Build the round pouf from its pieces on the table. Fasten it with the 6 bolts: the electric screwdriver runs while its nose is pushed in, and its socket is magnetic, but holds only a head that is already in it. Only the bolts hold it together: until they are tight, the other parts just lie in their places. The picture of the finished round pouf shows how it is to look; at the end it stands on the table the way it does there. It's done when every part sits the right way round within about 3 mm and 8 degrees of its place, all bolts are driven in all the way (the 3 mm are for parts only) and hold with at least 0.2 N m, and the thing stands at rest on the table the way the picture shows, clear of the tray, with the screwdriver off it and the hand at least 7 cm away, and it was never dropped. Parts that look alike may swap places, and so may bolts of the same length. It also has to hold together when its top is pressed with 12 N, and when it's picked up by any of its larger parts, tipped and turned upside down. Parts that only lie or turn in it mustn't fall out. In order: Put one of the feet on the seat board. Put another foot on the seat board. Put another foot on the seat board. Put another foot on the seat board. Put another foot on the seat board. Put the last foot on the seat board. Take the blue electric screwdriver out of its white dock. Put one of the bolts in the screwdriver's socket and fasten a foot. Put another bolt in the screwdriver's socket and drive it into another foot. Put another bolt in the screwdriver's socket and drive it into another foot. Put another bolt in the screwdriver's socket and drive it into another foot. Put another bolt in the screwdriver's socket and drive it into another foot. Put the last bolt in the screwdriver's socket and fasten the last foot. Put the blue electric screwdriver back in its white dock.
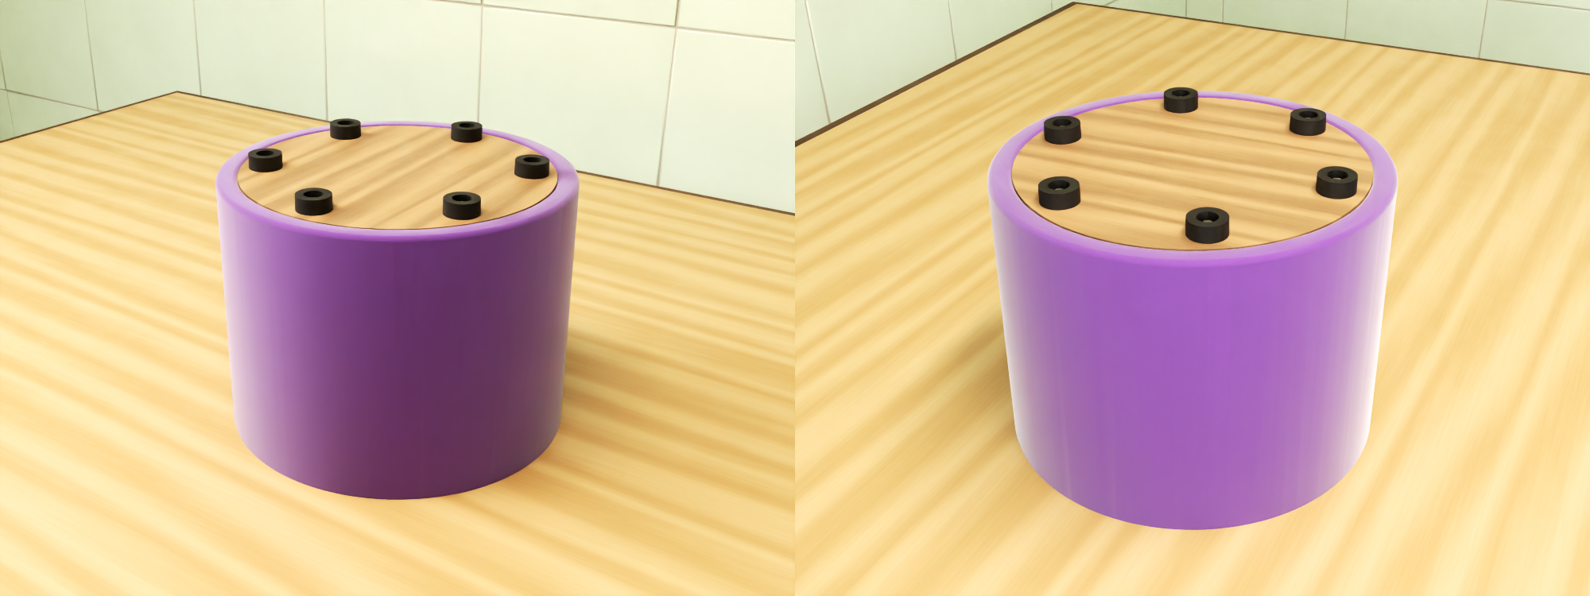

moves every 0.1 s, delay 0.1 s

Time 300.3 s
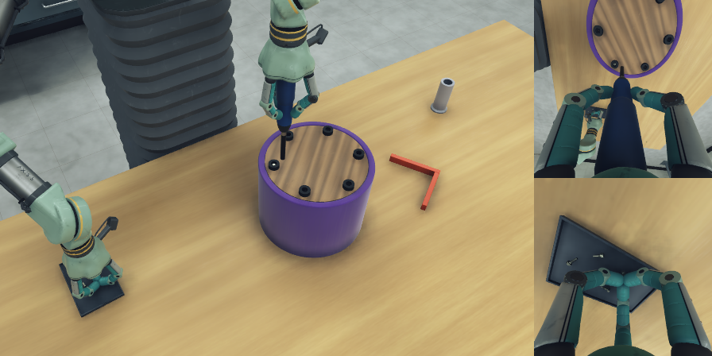C549 R410741381500600500556500417002t500492633i507505633m492505633e367638417 L509650421498600498597501476022t500520646i519488647m488493645e540597486

hold
hold
hold
hold
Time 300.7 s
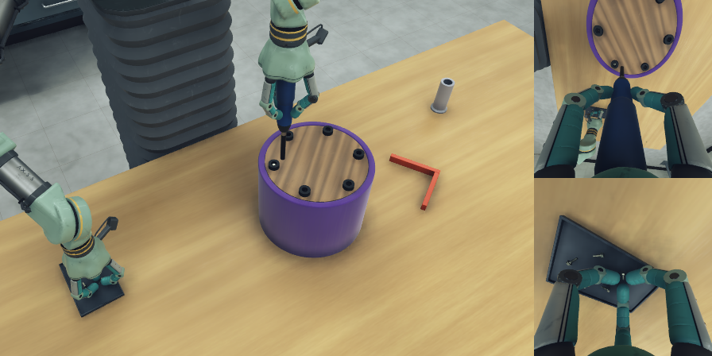C549 R410741381500600500556500417012t500486633i512507633m488507633e367638417 L509650421498600498597501476022t500520646i519488647m488493645e540597486

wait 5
Li471520479
R500497502
R500495502
R500492501
R500489502 Lm524513481
R500487502
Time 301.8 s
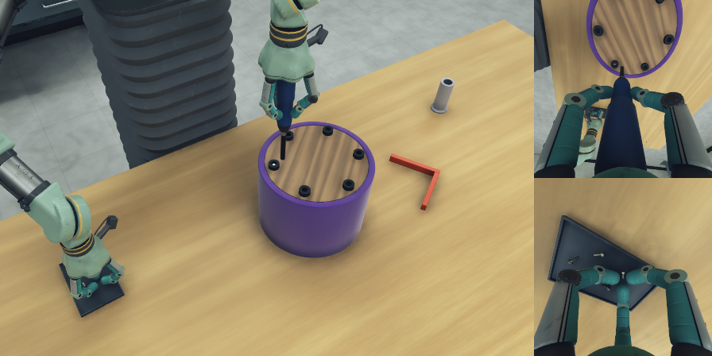C549 R410740381500600500556500417012t500486633i512507633m488507633e367637417 L509650421498600498597501476022t500520646i519488647m488493645e540597486

R500486502
R500488501
R500491502
R500494502
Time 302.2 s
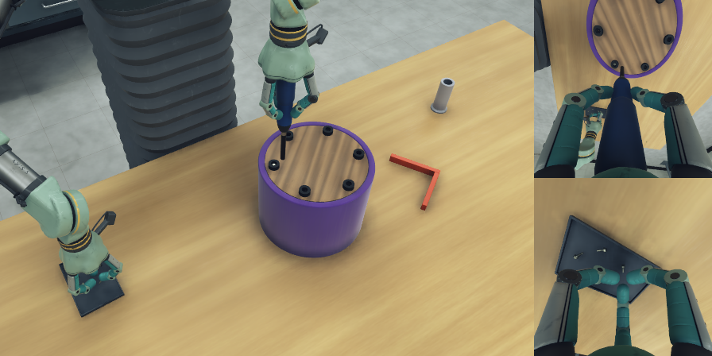C549 R410737381500600500556499417012t500486633i512507633m488507633e365635416 L509650421498600498597501476022t500520646i519488647m488493645e540597486

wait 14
Lm525512481
hold
hold
hold
hold
hold
hold
hold
hold
R500499502
R500501502500501501500
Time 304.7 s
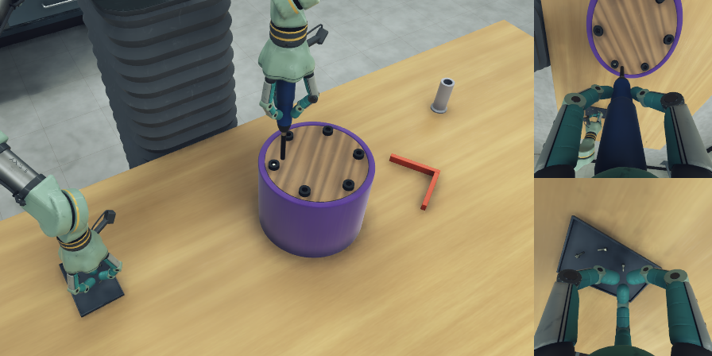C549 R410736381500600500556500417012t500486633i512507633m488507633e365634416 L509650421498600498597501476022t500520646i519488647m488493645e540597486

R500504501500502501500
R500507501500504500500
R500509501500504500500
R501509502500503500500 Li471520478
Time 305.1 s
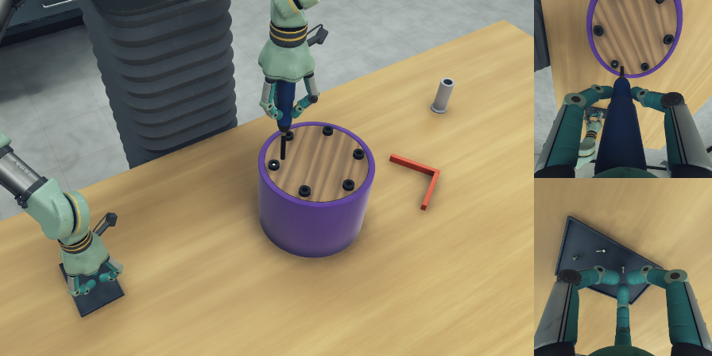C549 R410738381500600500553500415012t500486633i512507633m488507633e366635416 L509650421498600498597501476022t500520646i519488647m488493645e540597486

R501508501
R501506502
R500505502
R500503502
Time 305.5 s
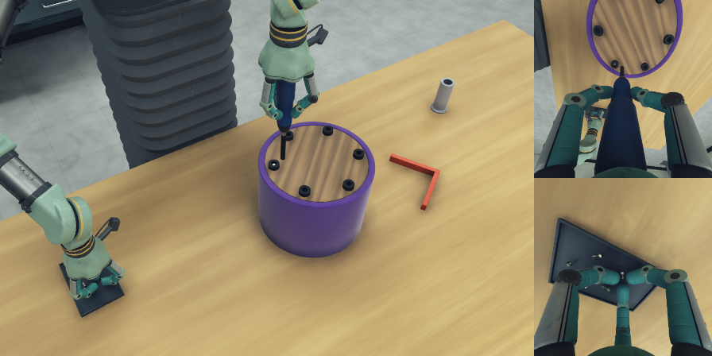C549 R410741381500600500551500414012t500486633i512507633m488507633e367638416 L509650421498600498597501476022t500520646i519488647m488493645e540597486

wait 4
L500498502
Rm499501500
Rt500501500i499500500m501500500
Rt500505500i495498500m505498500
hold
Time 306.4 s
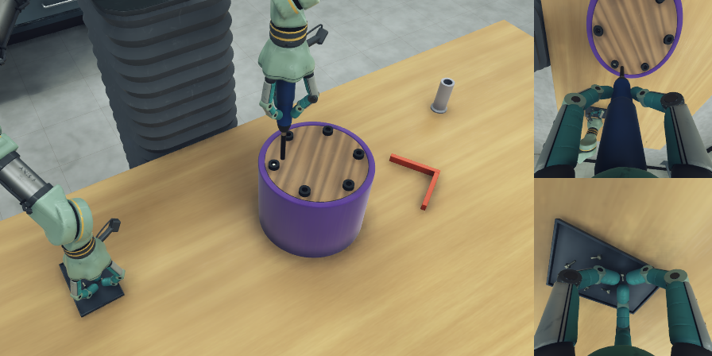C549 R410742381500600500552500414011t500487633i512507633m488507633e368639417 L509650421498600498597501476022t500520646i519488647m488493645e540597486

Rt500505500i496497500m504497500
Rt500505500i496497500m504497500
Rt500505500i496497500m504497500
Rt500501499i497499498m503498498
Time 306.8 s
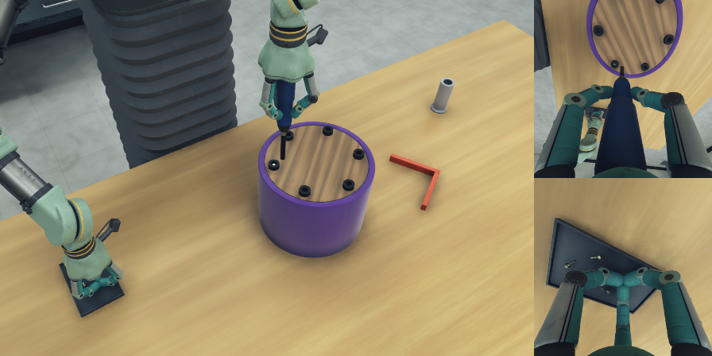C549 R410742381500600500551500414000t500492633i507504633m493504633e368639417 L509650421498600498597501476022t500520646i519488647m488493645e540597486

Rt500503496i495497495m505497495
hold
Rt500505497i494496496m506496496
hold
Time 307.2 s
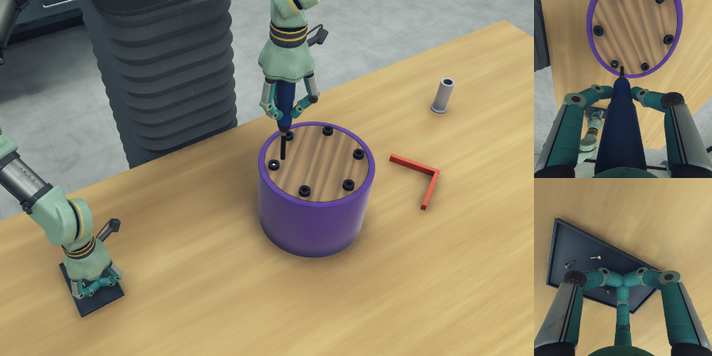C549 R410742381500600500551500414000t500492632i507504633m493504633e368639417 L509650421498600498597501476022t500520646i519488647m488493645e540597486

R500498502
R500496502m506497496
R500493502
R500489502
R500485502
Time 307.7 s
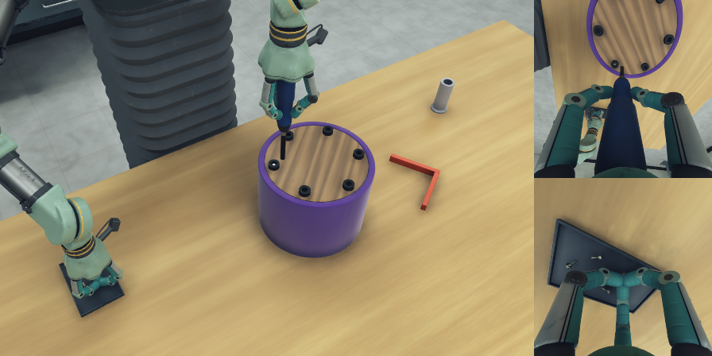C549 R410741381500600500552500414000t500493633i507504633m494503633e368638417 L509650421498600498597501476022t500520646i519488647m488493645e540597486

R500483502
R500482501
R501484501
R500487502
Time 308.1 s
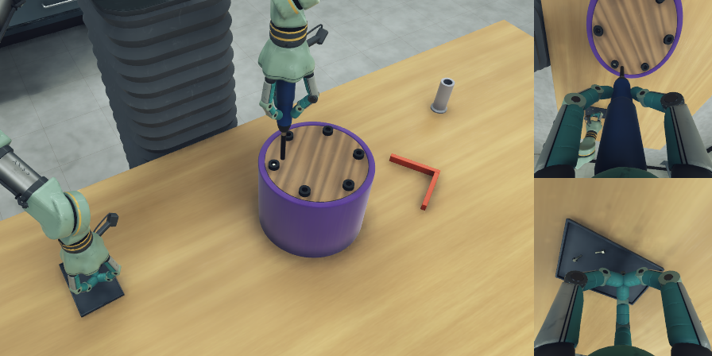C549 R410737381500600500551500414000t500493633i507504633m494503633e365635416 L509650421498600498597501476022t500520646i519488647m488493645e540597486

R500491502
R500494502
hold
hold
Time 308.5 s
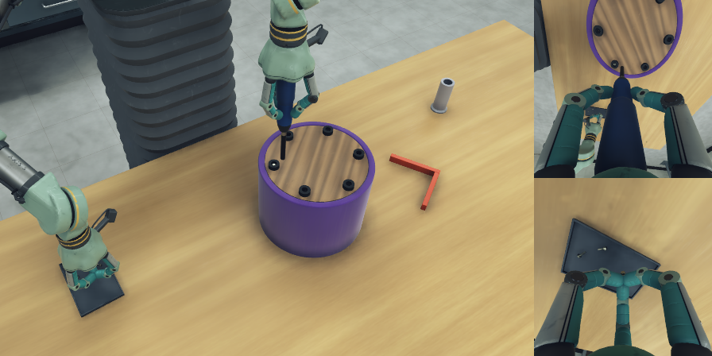C549 R410734381500600500552500414000t500493633i507504633m494503633e364633416 L509650421498600498597501476022t500520646i519488647m488493645e540597486

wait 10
R503497503501501499500
R507495506502503497500
R514491510504506493500 L499498503499500502500
R522487514505508490500 L497499503497500505500
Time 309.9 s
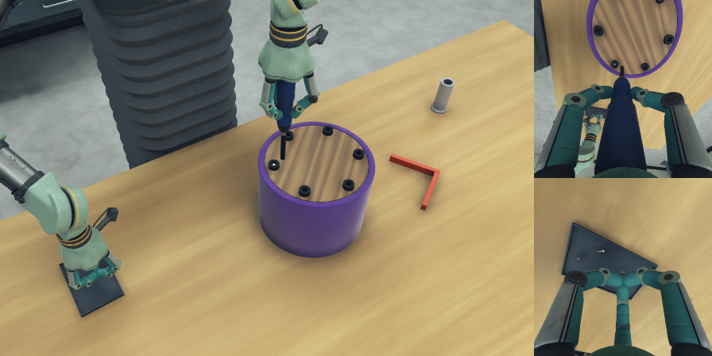C549 R411733382501600501550501414000t500493633i507504633m494503633e364633416 L509650421498600498597501476022t500520646i519488647m488493645e540597486

R531484517507510487500 L492501504495500510500
R537482520510512485500 L487504505493500514500
R540481522512514483500 L483507506491500519500
R541480523513514483500 L481509506489500522500
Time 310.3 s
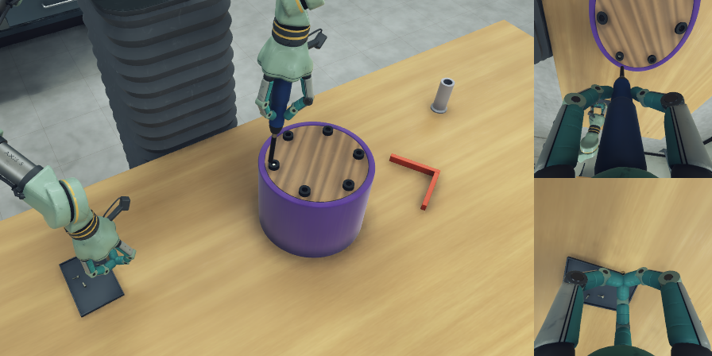C549 R423728388518598510538502408000t500493633i507504633m494503633e362633416 L506652422486599492596512475022t500520646i519488647m488493645e544602489

R541480523513514483500 L479513506488500524500
R541479522514513483500 L479517505488500524500m524512481
R541480523515513484500 L478521504489500521500
R542481523515512484500 L479523500491500517500
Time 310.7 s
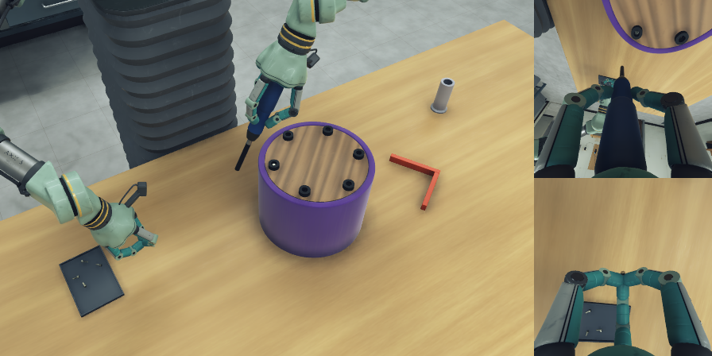C549 R438721396540589520523512403000t500493633i507504633m494503633e361636418 L498657422459589479590534472022t500520646i519488647m488493644e550619497

R541481523516512484500 L478524497494500511500
R539481522517511485500 L480525494497500506500
R536482521516510486500 L481523493
R533484520514509488500 L483521492
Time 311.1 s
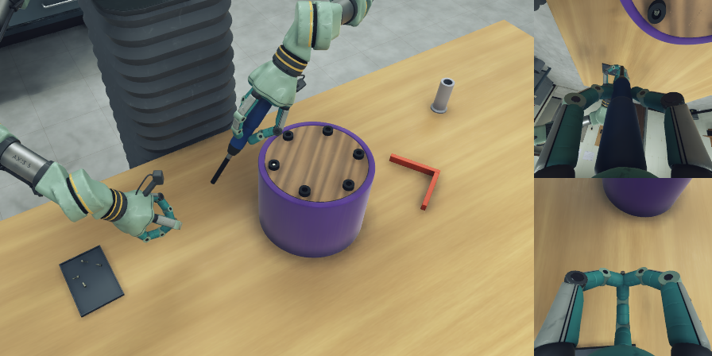C549 R452715402557577529514525404000t500493633i507504633m494503633e362641419 L491665421448581473585544469022t500520646i519488647m488493644e548633500

R525488516511507491500 L487515495
R519491513508505493500 L491510497
L496504500
R505497505502501498500
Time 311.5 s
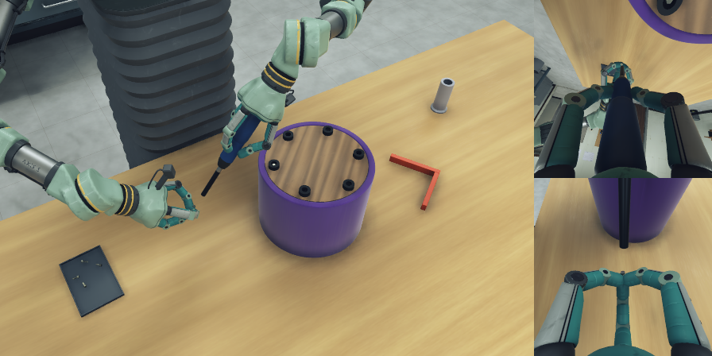C549 R462711408569565533509538408000t500493633i507504633m494503633e364646421 L485672418448581473584544469022t500520646i519488647m488493644e544637498

L500498502
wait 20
Lm523512482
hold
hold
hold
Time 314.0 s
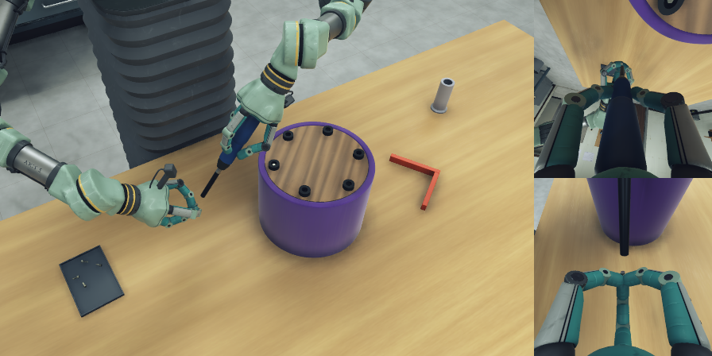C549 R463710409570563534509539409000t500493633i507504633m494503633e365647422 L485672418448581473584544469022t500520646i519488647m488494644e544638498

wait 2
L500498502500499500500
L499499501502496501500
L498502500504492503500
L496506500508486505500
L495509500512481506500
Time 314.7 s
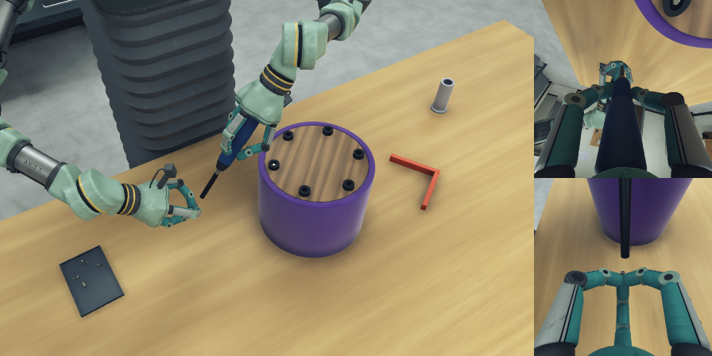C549 R463710409570563534509539409000t500493633i507504633m494503633e365647422 L485673418448581472585547476022t500520646i519488647m488494644e543638498

L495510500514478507500
L496509499514477507500
L497506500512480506500
L498503501510483505500
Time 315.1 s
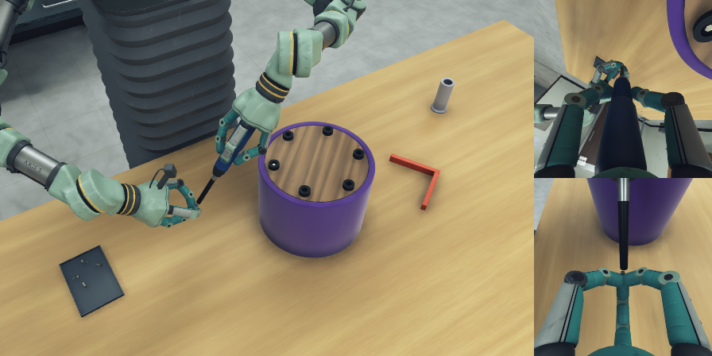C549 R463710409570563534509539409000t500493633i507504633m494503633e365647422 L483677417449581472583555506022t500520646i519488647m488494644e541642497

L500500501512480505500e492508498
L501500502516474507500
L501500502518472508500
L501499502515476507500
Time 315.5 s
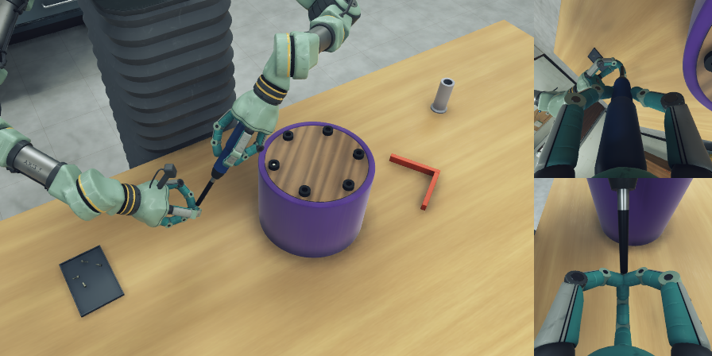C549 R463710409570563534509539409000t500493633i507504633m494503633e365647422 L483678417450582472573557537022t500520646i519488647m488494644e539645497

L500498501502496502500t500478488
L499497501488518495500
L498497501478535490500
L497497502474542487500
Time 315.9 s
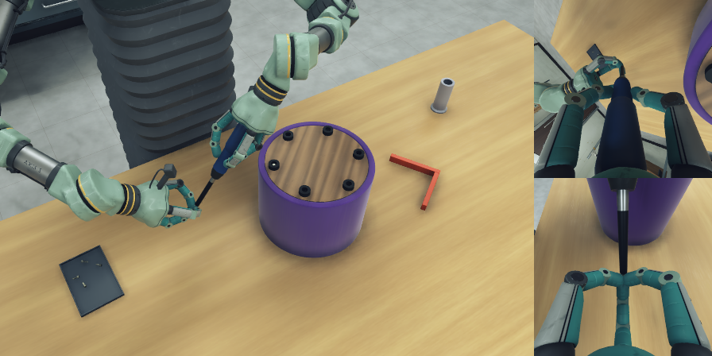C549 R463710409570563534509539409000t500493633i507504633m494503633e365647422 L483678416450582472573558537022t500520646i519488647m488494644e538646497

L497497503473543487500
L498497504473543487500
L498498504473543488500
L499498503474543488500
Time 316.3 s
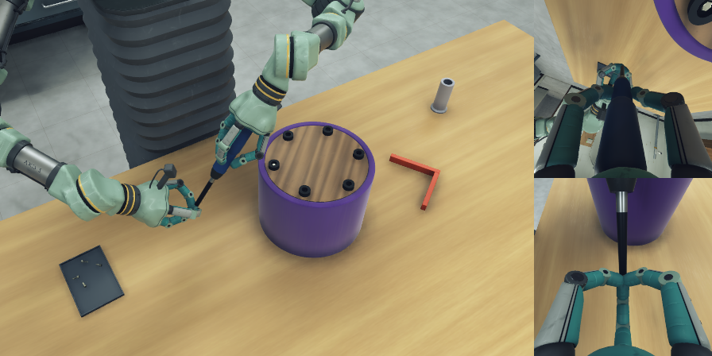C549 R463710409570563534509540409000t500493633i507504633m494503633e365647422 L482678417448581472586549484022t500520646i519488647m488494644e540643497

R500498501 L499499503474543488500
L499498503473543487500
L499498503473543487500
L499498503475540488500m524511482
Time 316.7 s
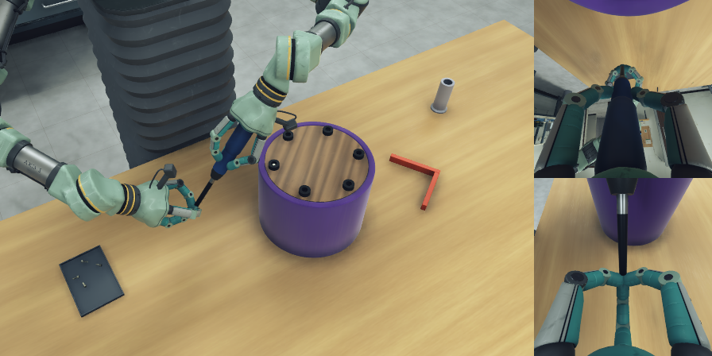C549 R463710409570563534509540409000t500493633i507504633m494503633e365647422 L481678417446580474564518425022t500520646i519488647m488494644e542639496

L500498502490517495500
L500499501507489504500
L500499500520467510500
L500499500526458512500
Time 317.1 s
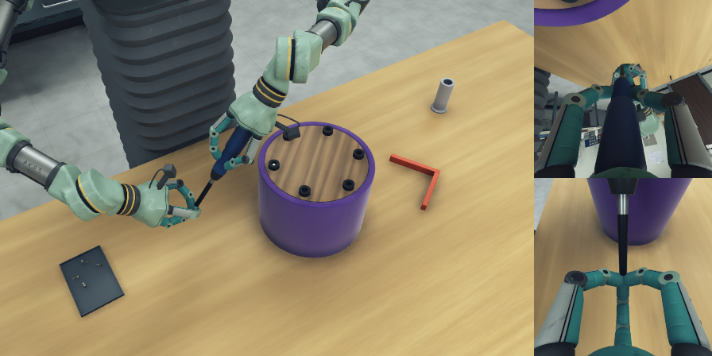C549 R463710409570563534509539409000t500493633i507504633m494503633e365647422 L481679417446580475553510416022t500520646i519488647m488493644e542637496

L500498501527456513500
L500499501527457513500
L501499502526458513500
L501499502526458513500e492513499
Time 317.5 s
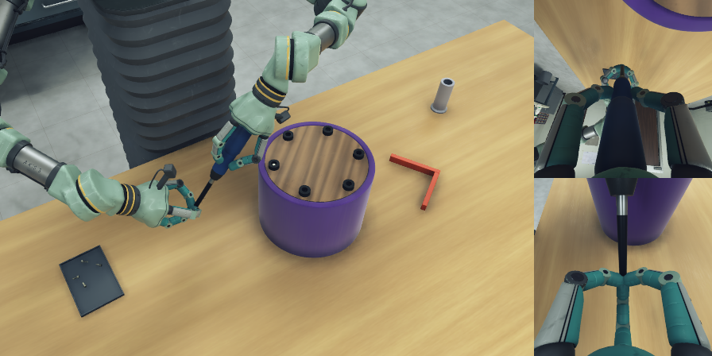C549 R463710409570563534509540409000t500493633i507504633m494503633e365647422 L481679417447581473581538455022t500520646i519488647m488494644e541641497

R501498502 L502500502526457513500
L501501501527456513500
L502500501527456513500
L501500501525460512500m523511483
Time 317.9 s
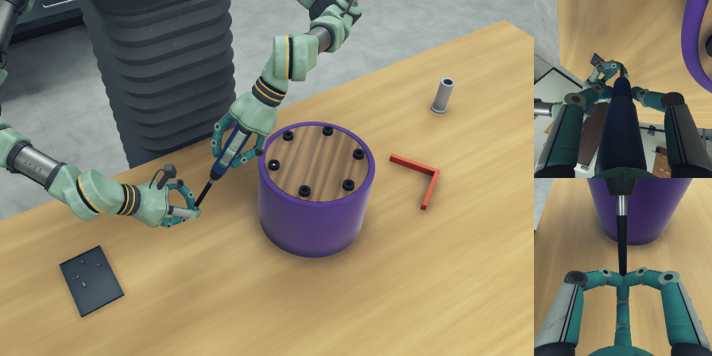C549 R463711409570563534509539409000t500493633i507504633m494503633e365647422 L482679417449581472579557522022t500520646i519488647m488494644e539645497

L500499501511483505500
L499498501493512497500
L498498502480533490500
L498498502474542488500
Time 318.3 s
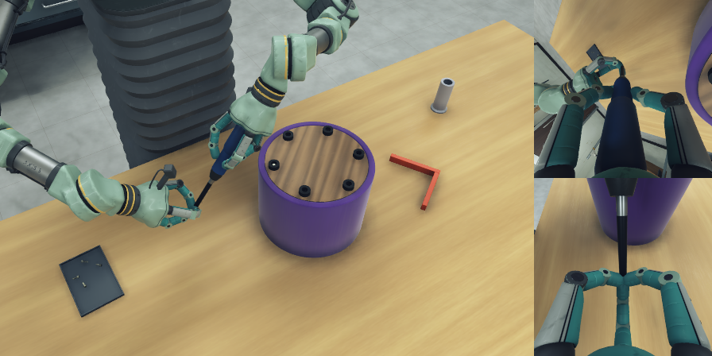C549 R463711409570563534509539409000t500493633i507504633m494503633e365647422 L482679416450582472573557538022t500520646i519488647m488494644e538646497

L498497502473544487500
L499497502474542488500
L501495503481530492500
L503492503490516496500
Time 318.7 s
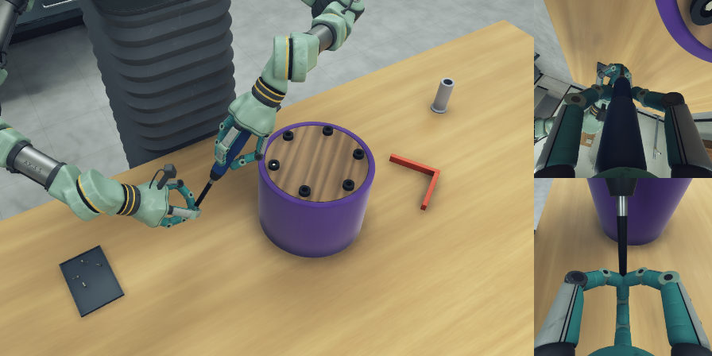C549 R463710409570563534509539409000t500493633i507504633m494503633e365647422 L481679417448581472586549485022t500520646i519488647m488494644e540643497

L505489504
L507486504
L508482505
Ri494497496 L507479504
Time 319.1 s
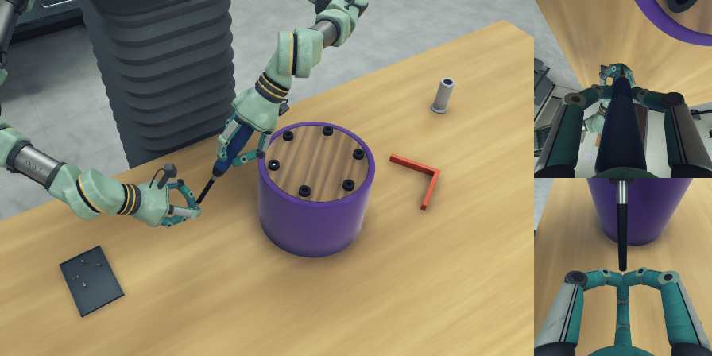C549 R463710409570563534509539409000t500493633i507504633m494503633e365647422 L483676417447581473584544469022t500520646i519488647m488494644e542641497

L505483504
hold
Li471521478
hold
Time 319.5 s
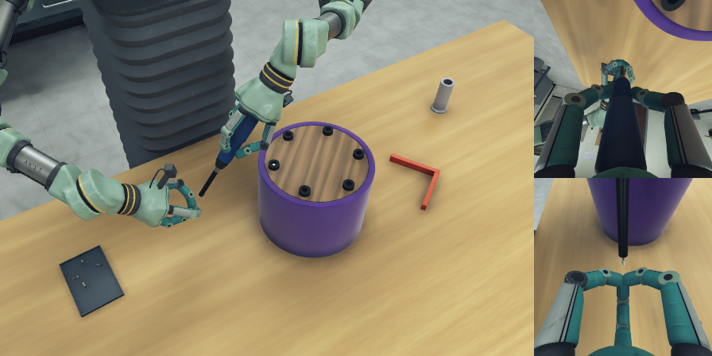C549 R463710409570563534509539409000t500493633i507504633m494504633e365647422 L484672418447581473584544469022t500520646i519488647m488494644e544638498

L500498501
hold
hold
hold
hold
Lm523510483
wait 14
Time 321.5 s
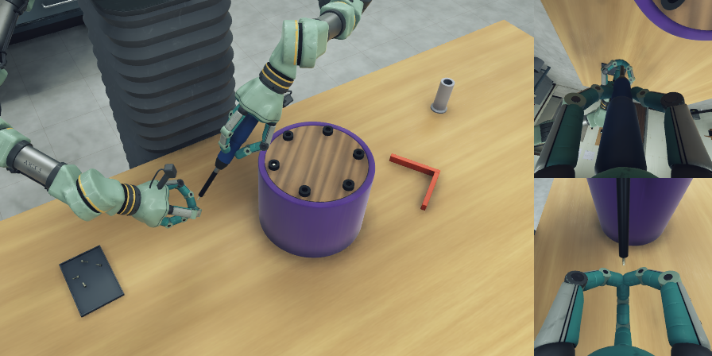C549 R463710409570563534509539409000t500493633i507504633m494504633e365647422 L484672418447581473584544469022t500520646i519488647m488494644e544638497

hold
hold
hold
hold
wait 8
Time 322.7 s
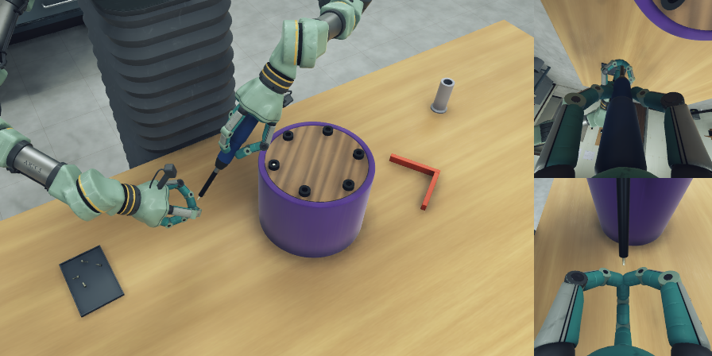C549 R463710409570563534509539409000t500493633i507504633m494504633e365647422 L484672418447581473584544469022t500520646i519488647m488494644e544638497

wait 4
L501497502
L503494503
L506489505
L512480506501500498500
L518472506502500496500
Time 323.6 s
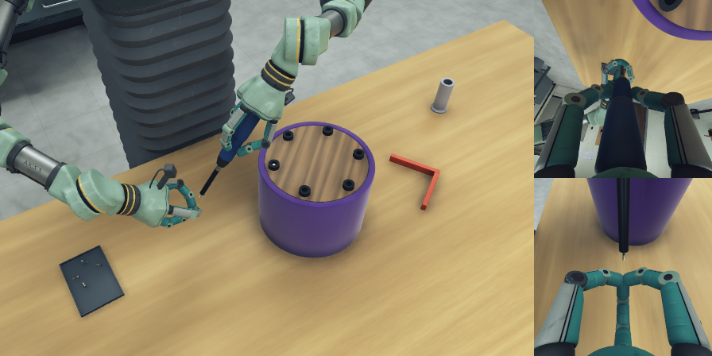C549 R463710409570563534509539409000t500493633i507504633m494503633e365647422 L485670418447581473584544469022t500520646i519488647m488494644e544637498

R499499502 L524465504504500492500
R496500501499500501500t500504498i495497497m504497497 L528462501505500489500m523510484
R489502498498500505500t500504497i494497496m505497496 L531462496507500486500
R480504494496500508500i495497497m504497497 L531465492508500483500
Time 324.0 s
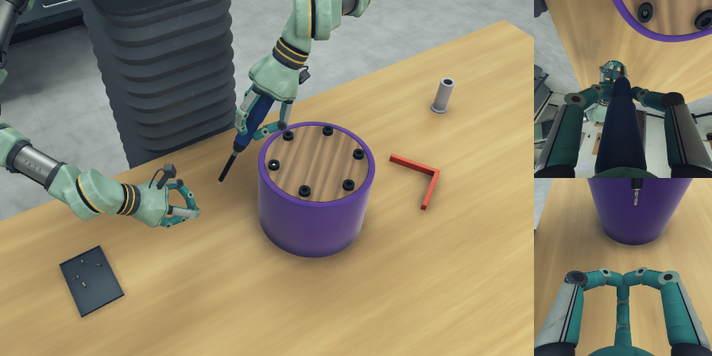C549 R463711409570563534509539408000t500493633i507504633m494504633e364647422 L493660419454585476587539470022t500520646i519488647m488494644e548626496

R469506489494500513500i494497496m505497496 L531470489509500482500
R460508486493501517500 L530476488509500481500
R453509483492501520500t500503498i496498497m504498497 L530482488509499482500
R448510482491501521500t500500499i499500498m500500499 L529487489508500482500
